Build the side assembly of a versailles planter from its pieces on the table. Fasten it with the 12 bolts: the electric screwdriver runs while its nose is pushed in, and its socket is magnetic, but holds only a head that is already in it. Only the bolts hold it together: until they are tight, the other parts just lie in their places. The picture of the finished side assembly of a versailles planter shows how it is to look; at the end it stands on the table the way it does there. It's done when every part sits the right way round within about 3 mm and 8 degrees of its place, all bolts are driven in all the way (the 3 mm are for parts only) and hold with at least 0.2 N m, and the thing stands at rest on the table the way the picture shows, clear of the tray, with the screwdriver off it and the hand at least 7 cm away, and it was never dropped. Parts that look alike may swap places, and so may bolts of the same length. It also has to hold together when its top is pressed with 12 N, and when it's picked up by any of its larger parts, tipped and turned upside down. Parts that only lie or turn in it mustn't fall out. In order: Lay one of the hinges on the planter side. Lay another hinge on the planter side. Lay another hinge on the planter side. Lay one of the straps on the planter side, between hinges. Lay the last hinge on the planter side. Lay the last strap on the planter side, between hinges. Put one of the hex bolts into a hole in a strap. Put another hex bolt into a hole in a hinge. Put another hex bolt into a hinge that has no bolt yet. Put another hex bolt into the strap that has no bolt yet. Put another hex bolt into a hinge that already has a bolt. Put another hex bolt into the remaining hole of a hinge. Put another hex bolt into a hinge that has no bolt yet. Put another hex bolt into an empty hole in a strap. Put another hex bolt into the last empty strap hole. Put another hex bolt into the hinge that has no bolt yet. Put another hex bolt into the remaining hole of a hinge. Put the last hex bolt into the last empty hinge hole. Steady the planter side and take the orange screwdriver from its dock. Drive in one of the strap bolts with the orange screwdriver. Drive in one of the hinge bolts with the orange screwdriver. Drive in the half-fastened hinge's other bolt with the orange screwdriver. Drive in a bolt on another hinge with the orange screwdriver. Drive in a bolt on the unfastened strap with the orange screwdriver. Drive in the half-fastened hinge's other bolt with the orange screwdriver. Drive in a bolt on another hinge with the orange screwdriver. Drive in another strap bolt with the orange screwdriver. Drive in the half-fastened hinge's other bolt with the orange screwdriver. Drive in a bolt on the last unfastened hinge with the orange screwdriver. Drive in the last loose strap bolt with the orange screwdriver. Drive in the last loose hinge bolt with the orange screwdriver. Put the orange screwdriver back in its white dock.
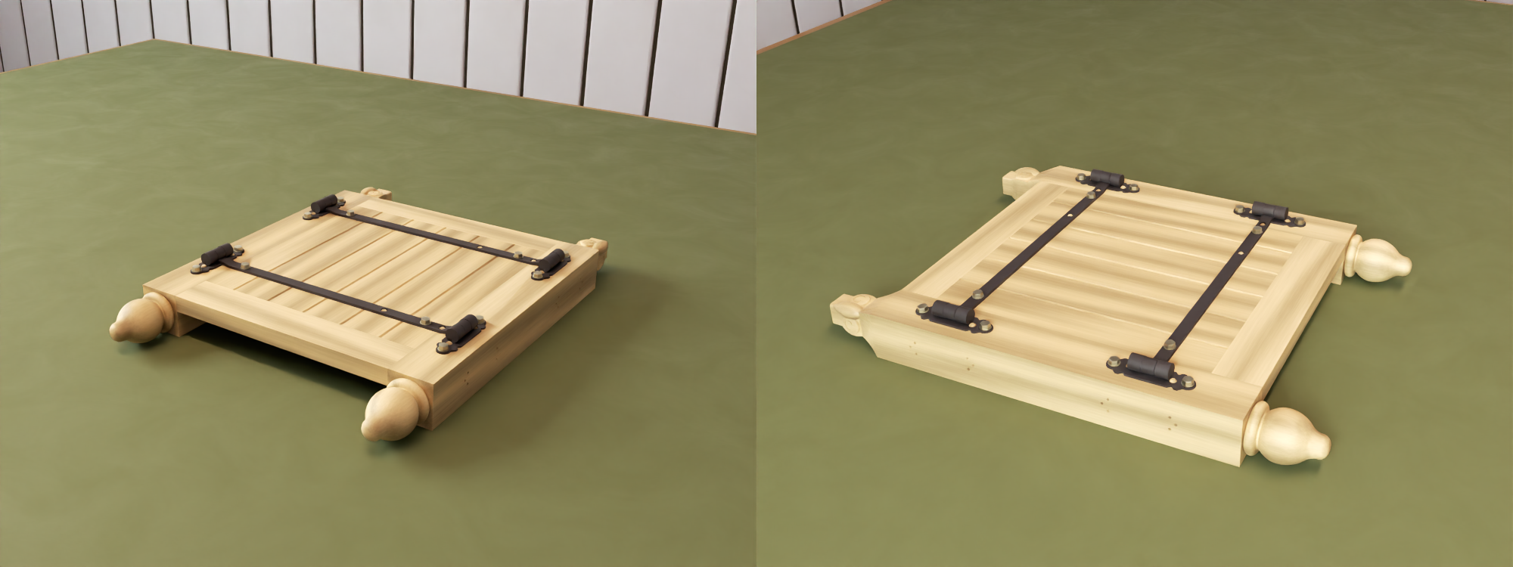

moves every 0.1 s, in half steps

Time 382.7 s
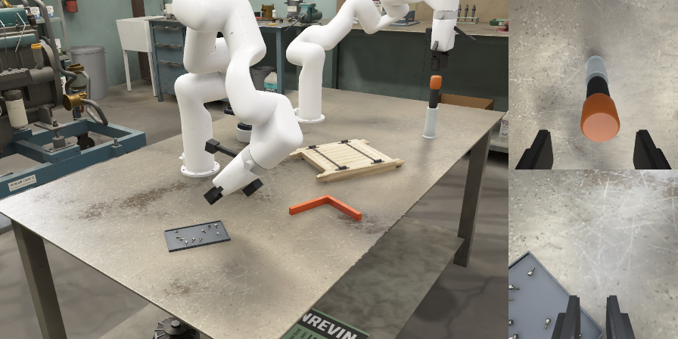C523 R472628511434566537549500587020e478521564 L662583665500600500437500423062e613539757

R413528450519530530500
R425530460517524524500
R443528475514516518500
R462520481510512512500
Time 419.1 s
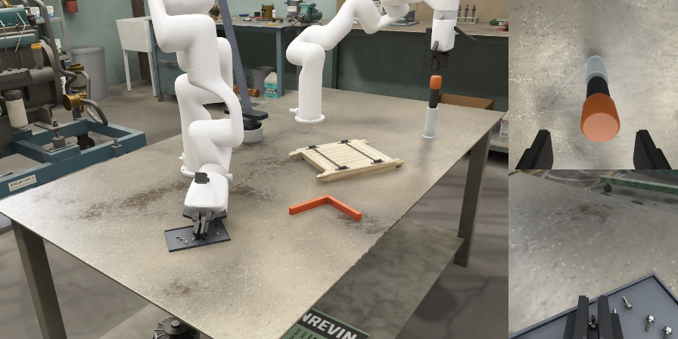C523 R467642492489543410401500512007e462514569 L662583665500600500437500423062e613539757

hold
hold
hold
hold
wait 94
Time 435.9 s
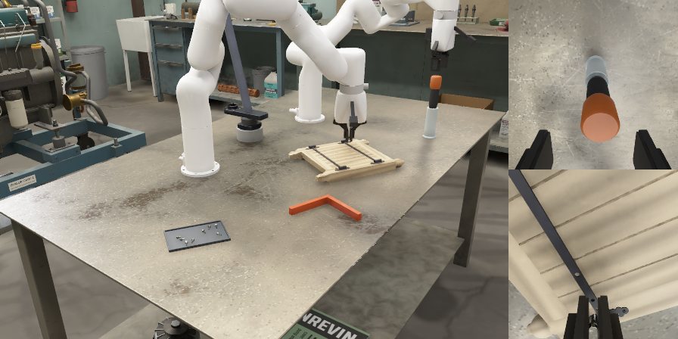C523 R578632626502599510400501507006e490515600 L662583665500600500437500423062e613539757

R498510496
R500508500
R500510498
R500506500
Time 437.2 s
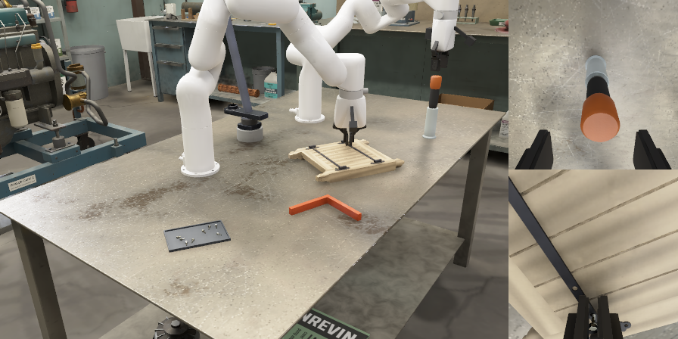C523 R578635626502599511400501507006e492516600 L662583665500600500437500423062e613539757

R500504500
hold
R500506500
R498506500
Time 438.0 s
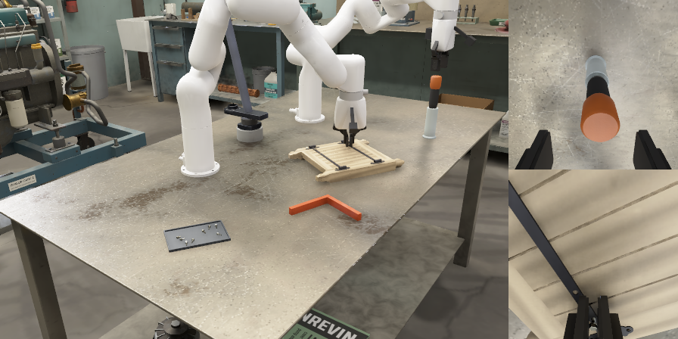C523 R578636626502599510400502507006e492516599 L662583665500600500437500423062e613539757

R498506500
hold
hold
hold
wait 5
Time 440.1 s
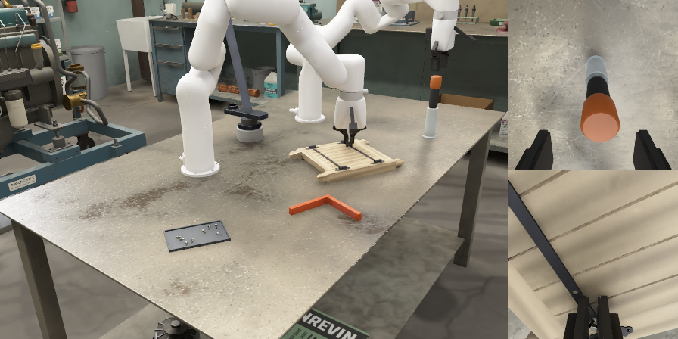C523 R578636626502599510400502507006e492516600 L662583665500600500437500423062e613539757

hold
hold
hold
hold
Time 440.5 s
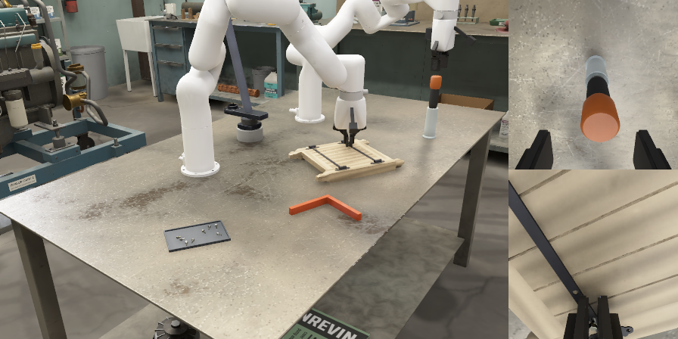C523 R578636626502599510400502507006e492516600 L662583665500600500437500423062e613539757

hold
hold
hold
hold
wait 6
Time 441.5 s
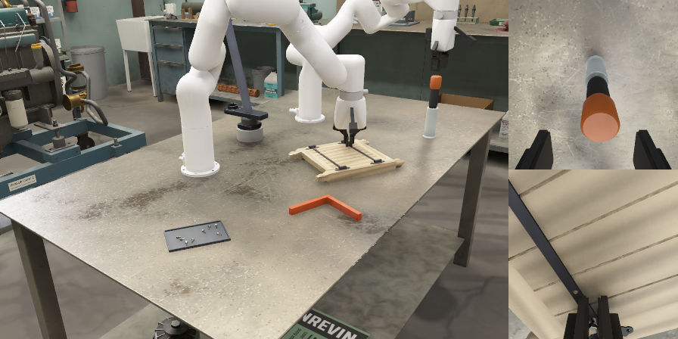C523 R578636626502599510400502507006e492516600 L662583665500600500437500423062e613539757

hold
hold
hold
hold
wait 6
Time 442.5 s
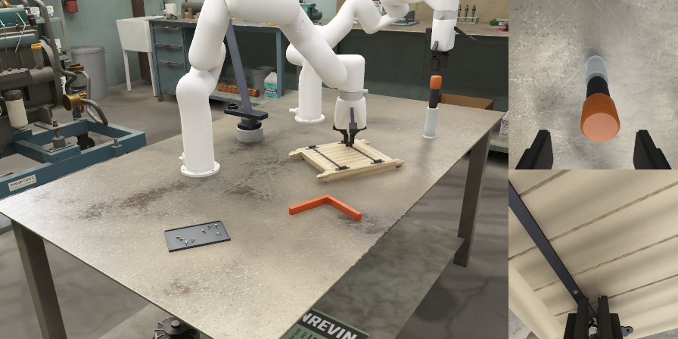C523 R578636626502599510400502507006e492516600 L662583665500600500437500423062e613539757

hold
hold
hold
hold
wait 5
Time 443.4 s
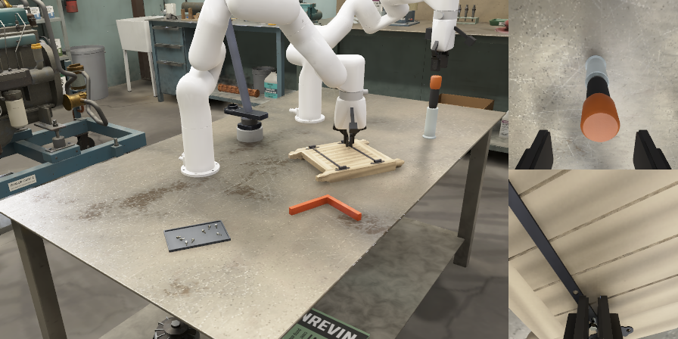C523 R578636626502599510400502507006e492516600 L662583665500600500437500423062e613539757

hold
hold
hold
hold
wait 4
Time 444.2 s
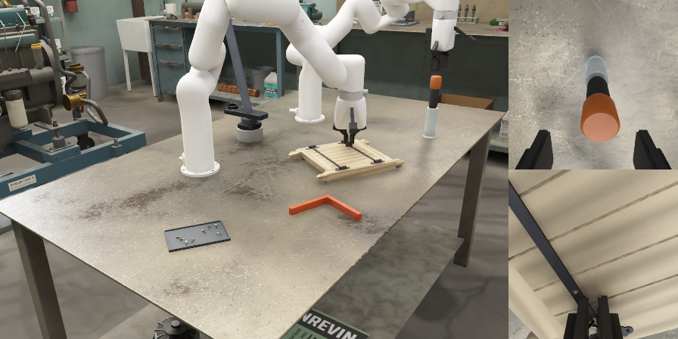C523 R578636626502599510400502507006e492516600 L662583665500600500437500423062e613539757

R498506500500500502508
hold
hold
hold
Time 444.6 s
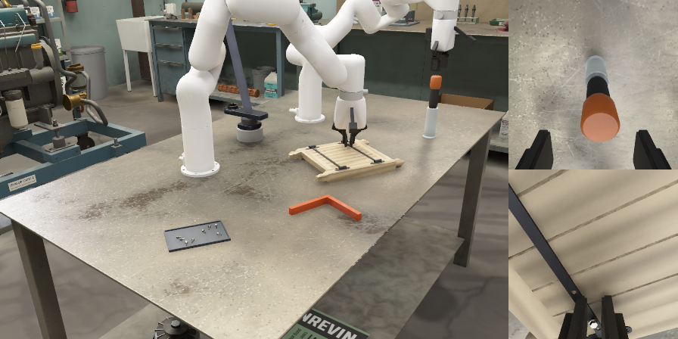C523 R578636626502599510400501507014e492517600 L662583665500600500437500423062e613539757

hold
R500496500
R498480500
R490464484
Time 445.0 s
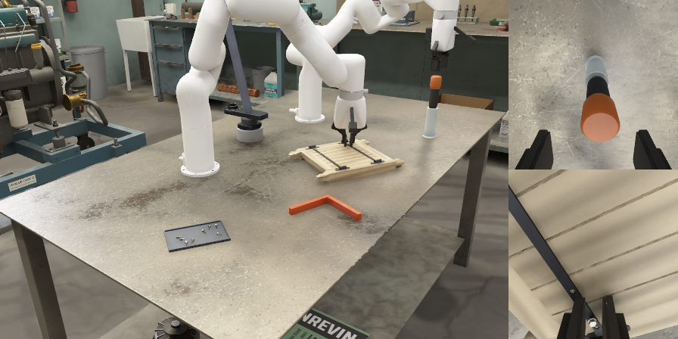C523 R578635626501599510400501507014e492516600 L662583665500600500437500423062e613539757

R475452465500502498500
R455462441
R440468431500502500506
R430478418
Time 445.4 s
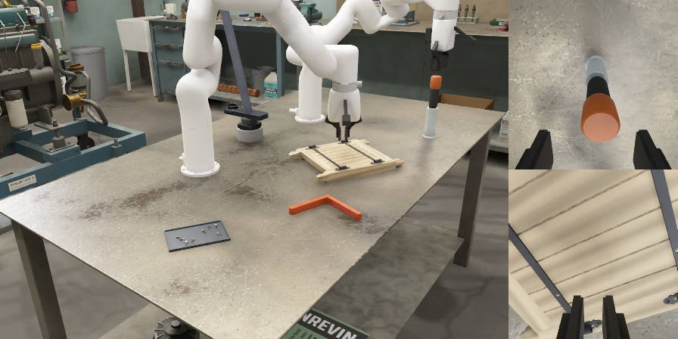C523 R569627615503599510400502509014e479510600 L662583665500600500437500423062e613539757

R428484416498504502500
R424490416494504502500
R424490418490502502500
R424490416486502502500
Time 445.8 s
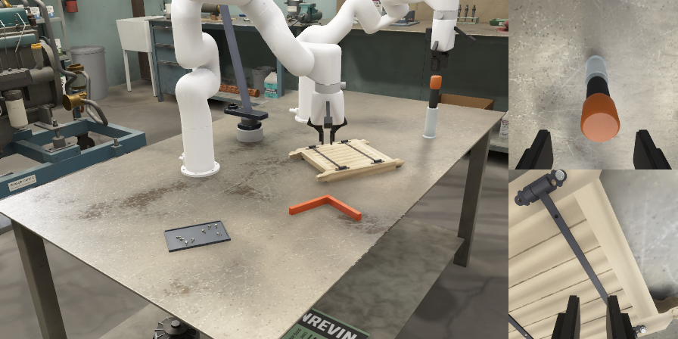C523 R554624597502600506401502511020e464506602 L662583665500600500437500423062e613539757

R428492416484502502500
R430492416482504504500
R430494416480504504500
R428496414476502505500
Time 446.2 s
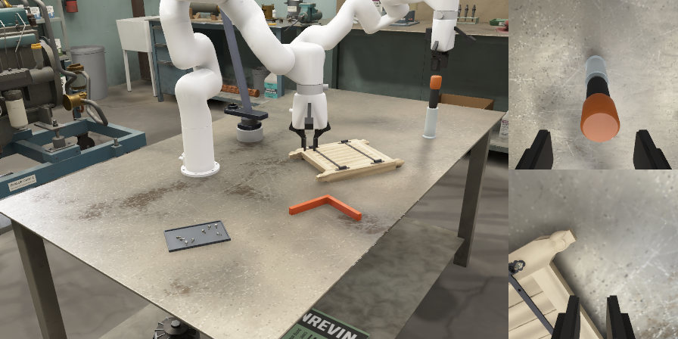C523 R539622579500600493401501513020e451506606 L662583665500600500437500423062e613539757

R426502418476502505500
R428502418476504505500
R426500416474504505500e465508525
R426498414472504505500
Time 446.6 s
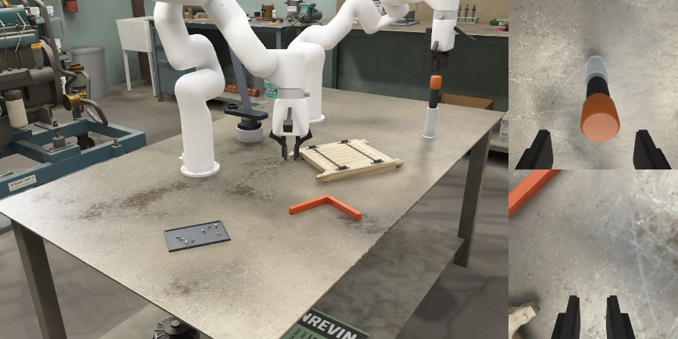C523 R525622564498598479401501514020e443507611 L662583665500600500437500423062e613539757

R428498416472502505500
R426502414470502505500
R426504414470504507500
R426508416470504507500
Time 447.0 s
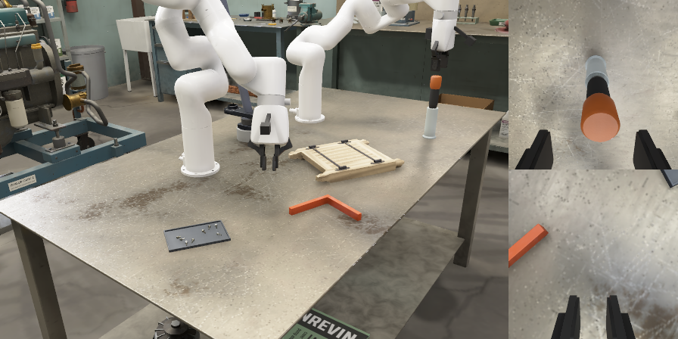C523 R509623546494592460401501516020e441509618 L662583665500600500437500423062e613539757

R426508416468502507500
R424512420468502507500
R430510422470502505500e559490477
R428516422470504507500
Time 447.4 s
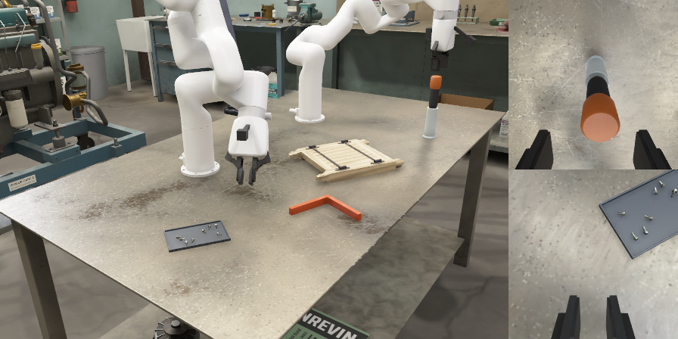C523 R492625526489579440402500519020e452508619 L662583665500600500437500423062e613539757

R430518420470504507500
R432518418470502507500
R430516412468502507500
R432520416466504507500
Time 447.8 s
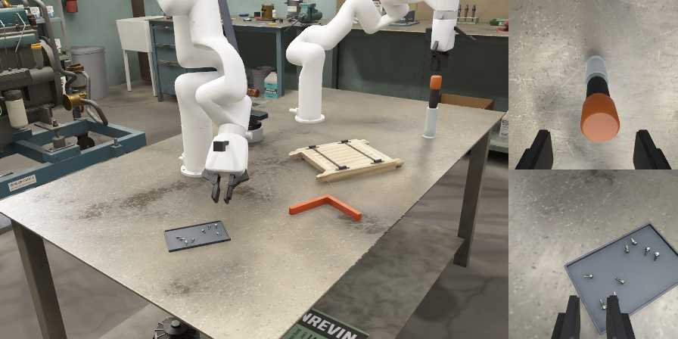C523 R479628512485567427402500520020e457506601 L662583665500600500437500423062e613539757

R434524422468504507500
R446526437472502507500
R459522449478502505500
R475522467484502504500
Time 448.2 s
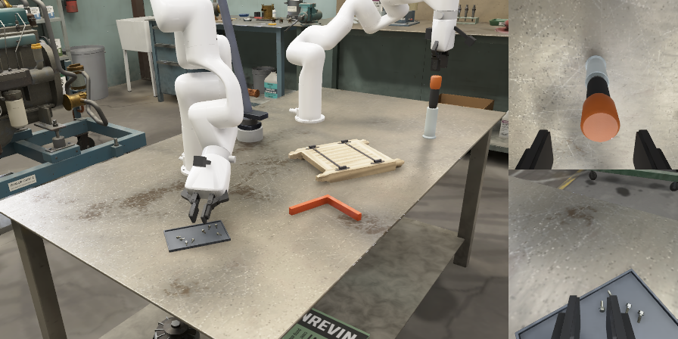C523 R465634496481549415402500522020e459508583 L662583665500600500437500423062e613539757

R483518476488502502500
R490520488494500502500
R494514492496500502500
R498512496
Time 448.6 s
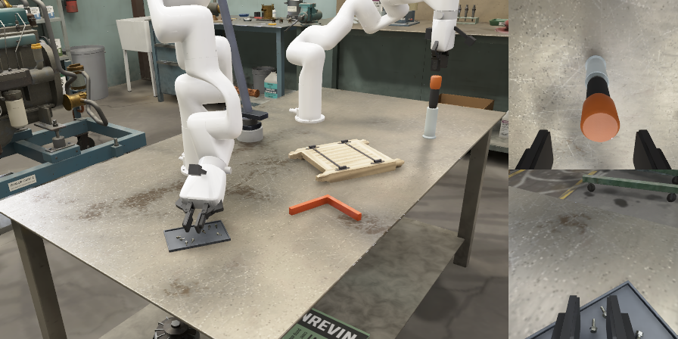C523 R462637492480544412403500523020e460511574 L662583665500600500437500423062e613539757

hold
hold
hold
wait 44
R500500500500500500491
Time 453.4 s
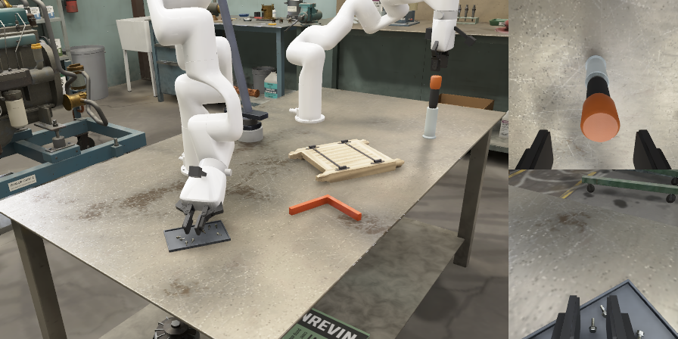C523 R462638492479543412403500523020e460512573 L662583665500600500437500423062e613539757

R500502498500504500500
R498506498500506500500
R500510496500506500500
R500516498500506500500
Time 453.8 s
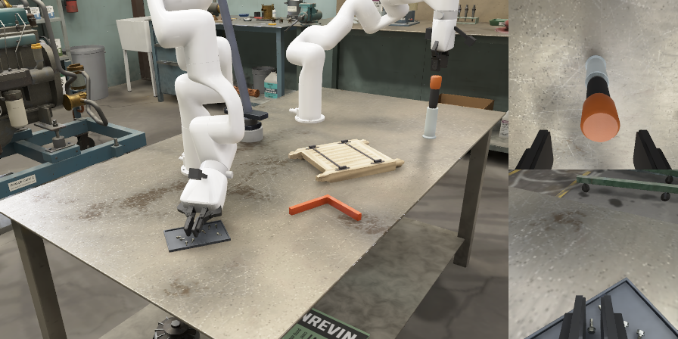C523 R462639492476543413404500526011e460512571 L662583665500600500437500423062e613539757

R502514496
R500512498
R500508498
R500508500
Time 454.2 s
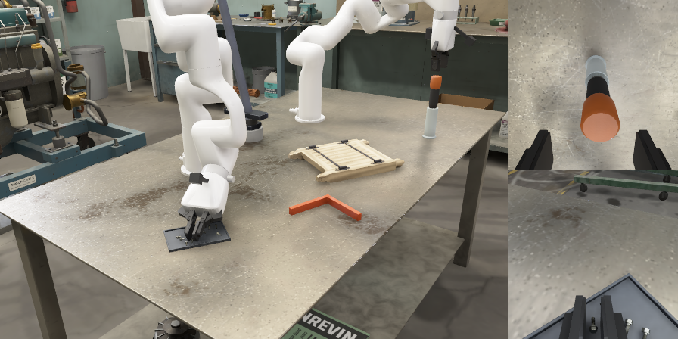C523 R462642491475543413404500527011e461514568 L662583665500600500437500423062e613539757

R500506502
hold
R498504502
R498504502500500500494
R498504502500500500494
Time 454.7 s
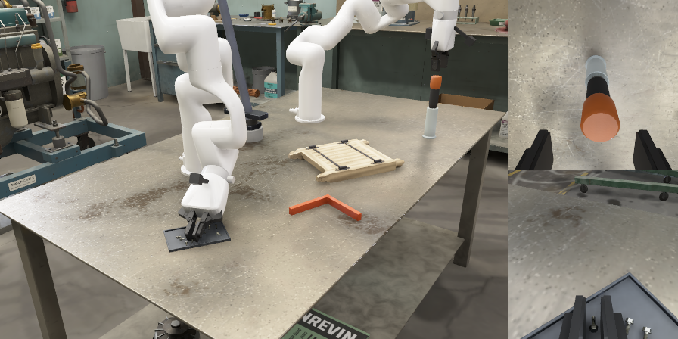C523 R462642491475543413404500527011e461515567 L662583665500600500437500423062e613539757

R500504502502500500494
hold
R500504502502500500493
R500500502
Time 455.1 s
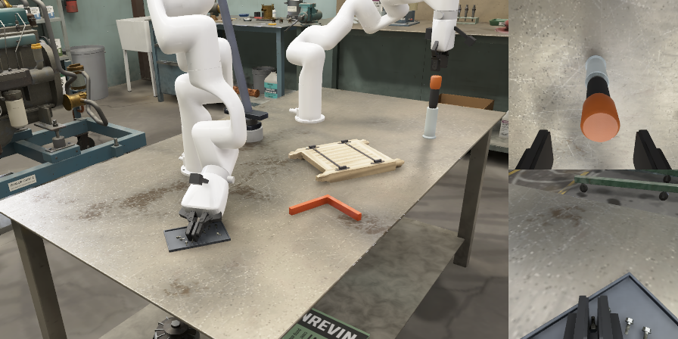C523 R462642491475543413404500527006e461515567 L662583665500600500437500423062e613539757

hold
R498504502
hold
hold
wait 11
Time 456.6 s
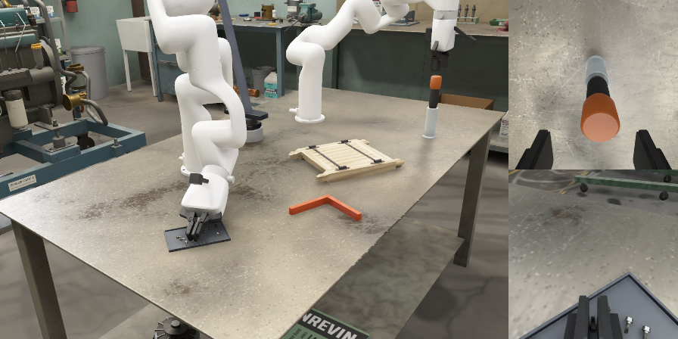C523 R462642491475543413404500527006e461514567 L662583665500600500437500423062e613539757

hold
hold
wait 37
R500494502
R500482502
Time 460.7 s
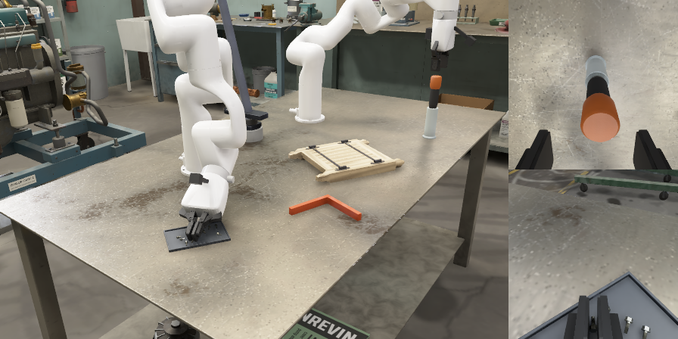C523 R462642492475544413404500527006e461514568 L662583665500600500437500423062e613539757

R510464512506494498500
R521452529514488496500
R535450553522480495500
R546454573530472495500
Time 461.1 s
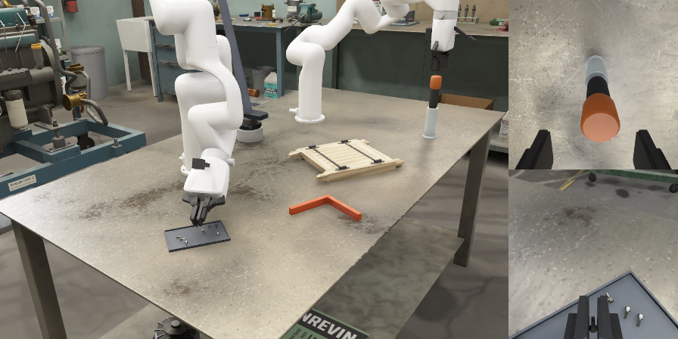C523 R466633498483551416402500520006e458508585 L662583665500600500437500423062e613539757

R556464585536468497500
R558472591538466497500
R564478592538464499500
R564482590536464501500e508510576
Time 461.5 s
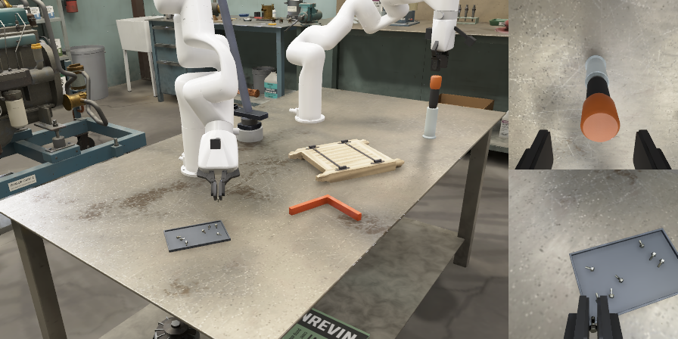C523 R478627516501571429400498496006e455506610 L662583665500600500437500423062e613539756

R566484590534464505500
R568484592534464507500
R570486590534464507500e577526552
R572486590532464509500
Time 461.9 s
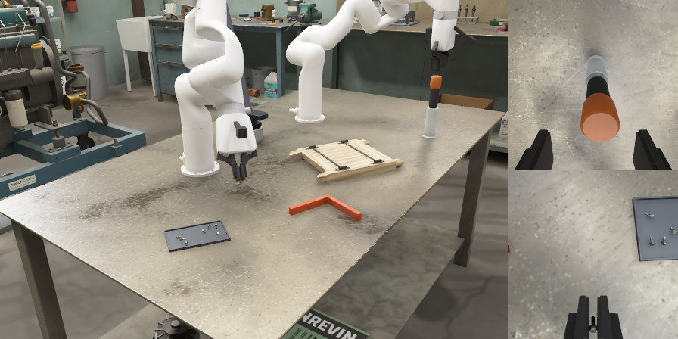C523 R492623535513585450404497471006e466511625 L662583665500600500437500423062e613539757

R568492592530466513500
R566496590528466513500
R568496592528466515500e526512507
R566496588526466515500
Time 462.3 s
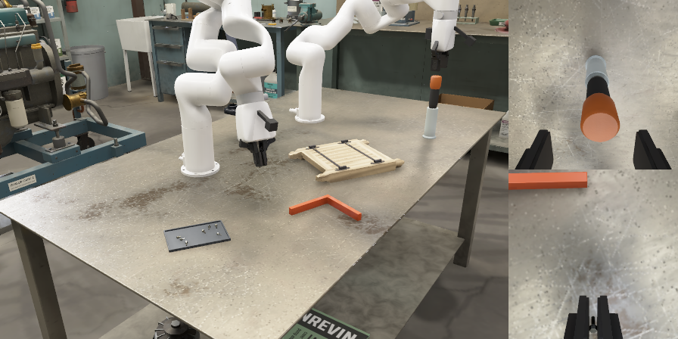C523 R505622554513595471415496448006e476516631 L662583665500600500437500423062e613539757

R568498590522466517500
R568500592520466518500
R566500590518466518500e536526517
R566502594518466518500
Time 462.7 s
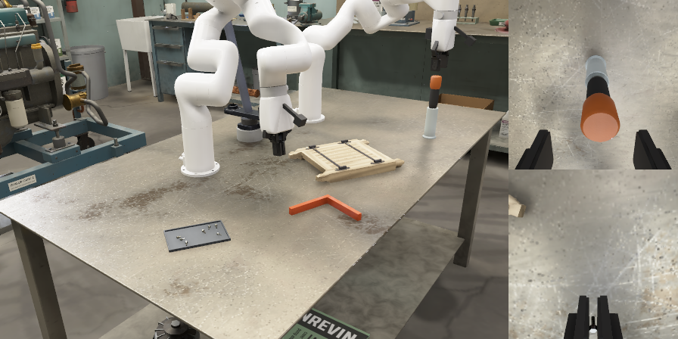C523 R519621573506599487430495429006e482519634 L662583665500600500437500423062e613539757

R566504596514466518500
R564506592512468516500
R562508592510468514500
R560508595508466512500e526528517
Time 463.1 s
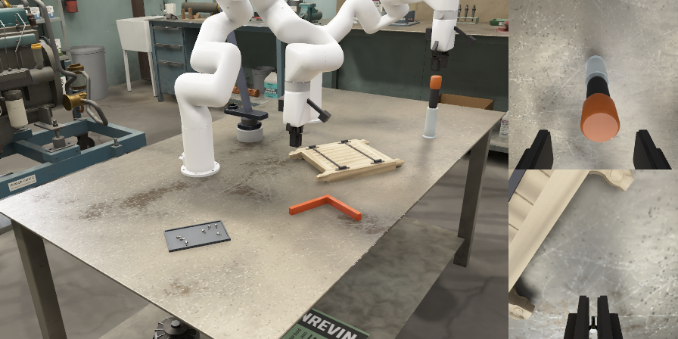C523 R532622593495600496450494414006e489526639 L662583665500600500437500423062e613539757

R560510595506468510500
R560510593504468506500
R554514587502470504500e515532524
R552514585502470500500
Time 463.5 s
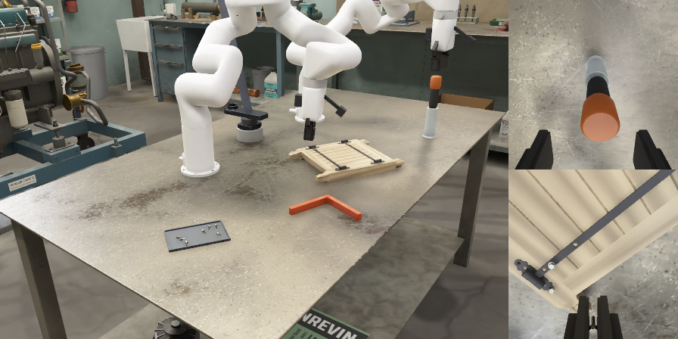C523 R544624612491600497472494404006e493534644 L662583665500600500437500423062e613539757

R542516567502476500500
R533516551502482500500
R523514529500488500500
R516512520500492498500
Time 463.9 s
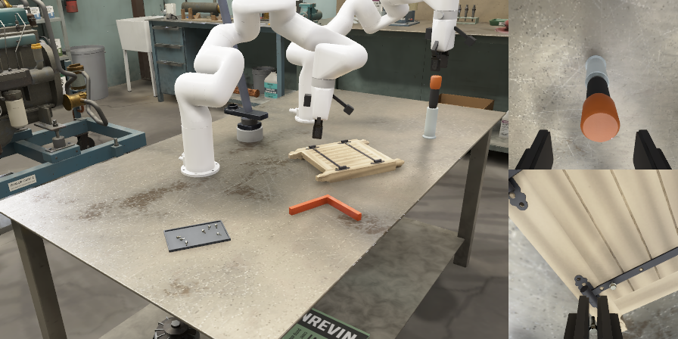C523 R552628623490599496485495401006e496539648 L662583665500600500437500423062e613539757

R510512512
R504512506500498500500
R502508502
hold
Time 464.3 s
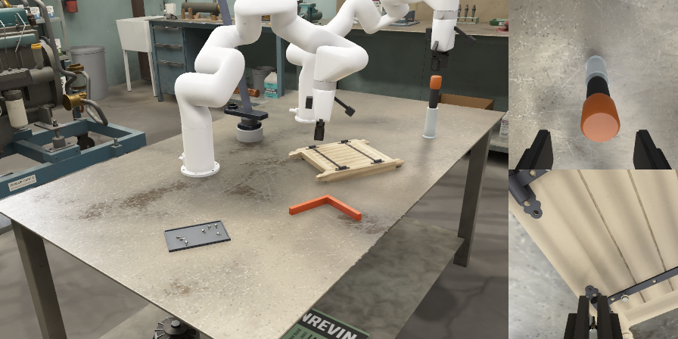C523 R553630625491599496488495401006e497541648 L662583665500600500437500423062e613539757

hold
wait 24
R502502500
R504506500502500498500e502492492
R506508500504500498500
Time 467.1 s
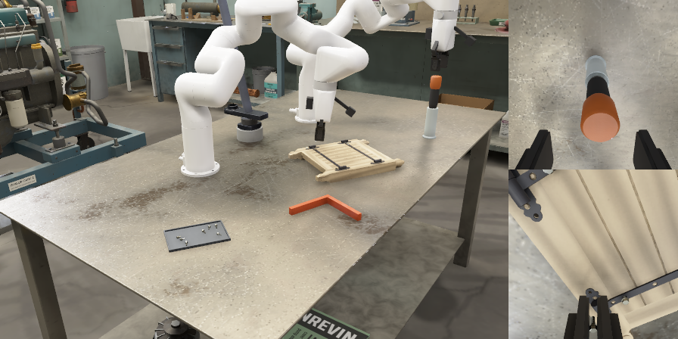C523 R553631625491600496488495401006e497541648 L662583665500600500437500423062e613539757

R506506498504500496500
R504508500504500498500
R506506500
R506508500502500500500
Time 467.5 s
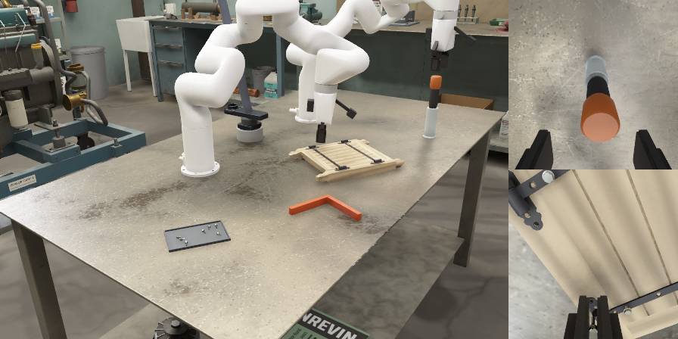C523 R555632625493600499487498401006e498540646 L662583665500600500437500423062e613539757

R504508502
R502510500
R502510500
R502508500
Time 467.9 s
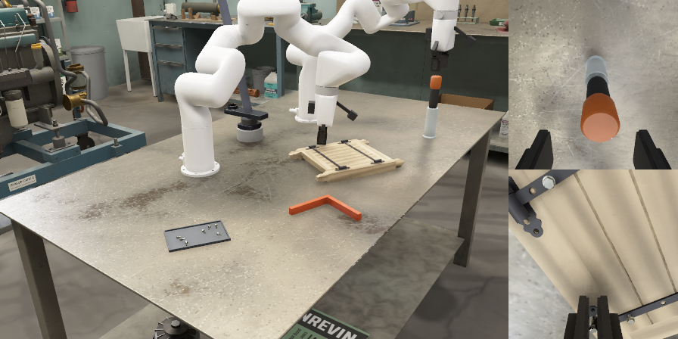C523 R555634625493600499488499401006e499541646 L662583665500600500437500423062e613539757

R500506498
R500504500
R500504500
R500504500
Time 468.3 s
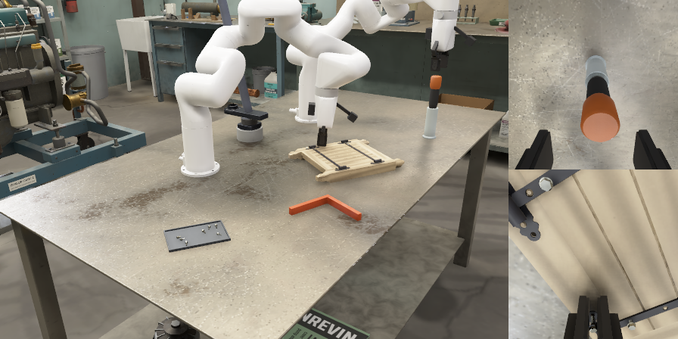C523 R555635625493600499487499401006e499542646 L662583665500600500437500423062e613539757

hold
hold
hold
R500502500
hold
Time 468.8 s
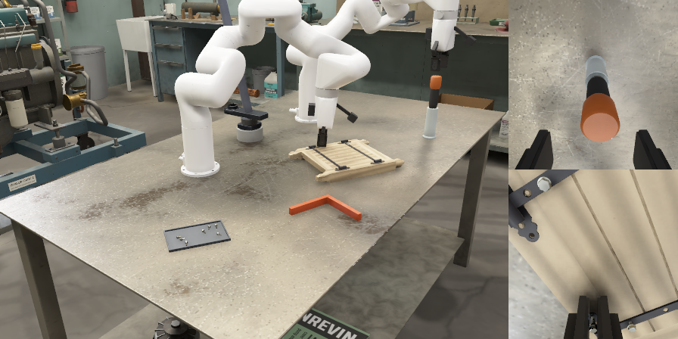C523 R555635625493600499488499401006e499542646 L662583665500600500437500423062e613539757

R498502500
hold
R500502500
R500504500
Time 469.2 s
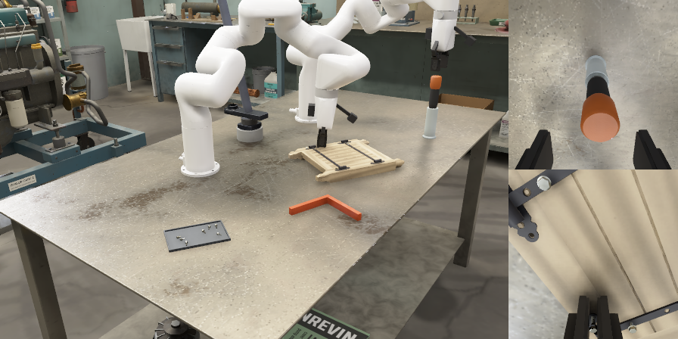C523 R555636625493600500487499401006e499542646 L662583665500600500437500423062e613539757

R500506500
R500506500
R498506500
R498508500
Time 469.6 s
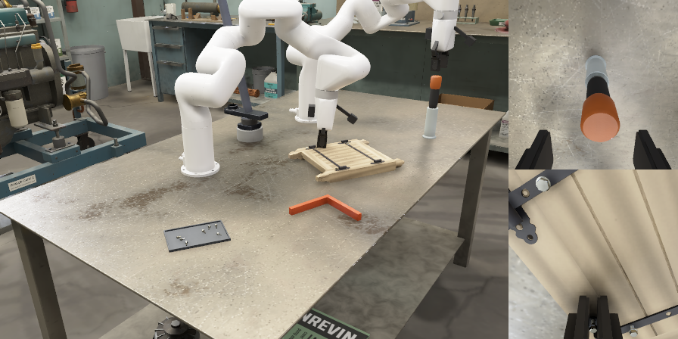C523 R555637625493600500488499401006e499542646 L662583665500600500437500423062e613539757

hold
R500500500
hold
hold
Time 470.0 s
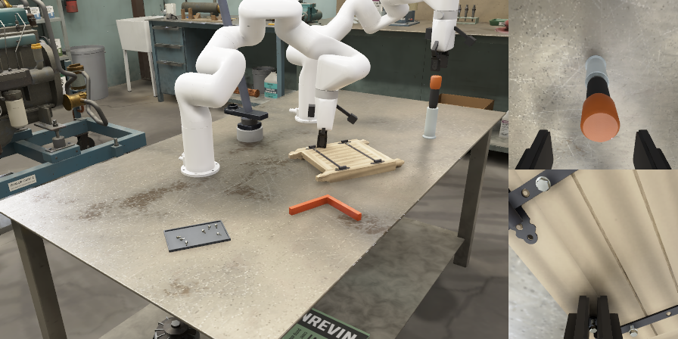C523 R555636625493600499488499401006e500542647 L662583665500600500437500423062e613539757

hold
hold
hold
hold
